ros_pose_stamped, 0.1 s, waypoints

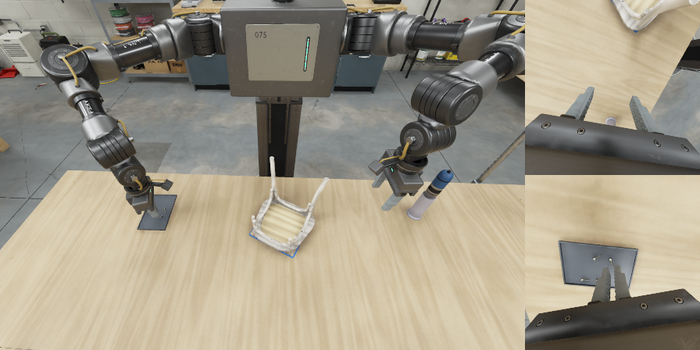R 479 -414 44, -1 0 -100, 94 35 -1, 9. L 497 280 192, -4 -8 -100, -99 -10 4, 64. Base. Camera 910 -15 713, -67 -5 -74, -5 100 -2
right_pose: {position: {x: 0.4791, y: -0.4137, z: 0.0438}, orientation: {x: -0.572, y: -0.821, z: 0.003, w: 0.002}}
right_gripper: {position: 0.0089}
left_pose: {position: {x: 0.4973, y: 0.2798, z: 0.1921}, orientation: {x: 0.741, y: -0.670, z: 0.014, w: 0.042}}
left_gripper: {position: 0.0644}
base: {forward: 0.0000, left: 0.0000, turn_left: 0.000}

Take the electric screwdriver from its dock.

right_pose: {position: {x: 0.4790, y: -0.4134, z: 0.0449}, orientation: {x: -0.572, y: -0.820, z: 0.002, w: 0.005}}
right_gripper: {position: 0.0095}
left_pose: {position: {x: 0.4703, y: 0.3550, z: 0.2112}, orientation: {x: 0.799, y: -0.601, z: 0.003, w: 0.028}}
base: {forward: 0.0000, left: 0.0000, turn_left: 0.001}
